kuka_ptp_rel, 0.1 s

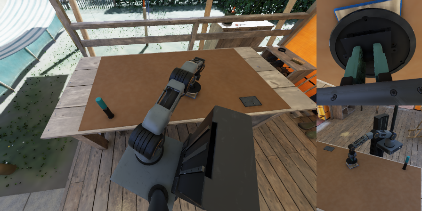R joints 100 65 48 0 67 87, -41 -615 97, 1 0 -100, -11 -99 0, 17. Torso joints 480. Base. Head -68 56. Camera -33 100 736, 21 -52 -83, -93 -38 0

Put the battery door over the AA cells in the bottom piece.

PTP_REL {A1 0.18, A2 0.92, A3 -1.36, A4 0.32, A5 0.92, A6 -0.04}
GRIP(0.0)
